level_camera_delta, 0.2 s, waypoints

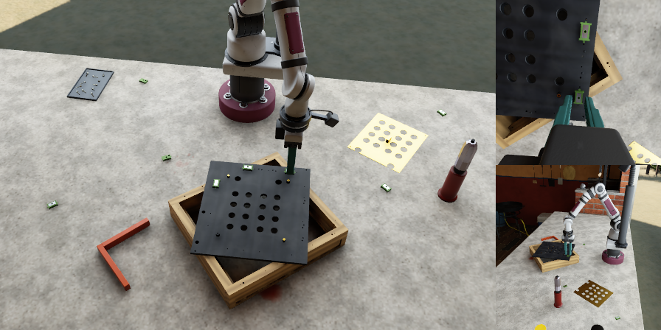R 105 870 807, 0 100 1, 12 -1 99, 20. Camera 966, 0 73 68, 100 0 0

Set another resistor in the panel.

R510470500
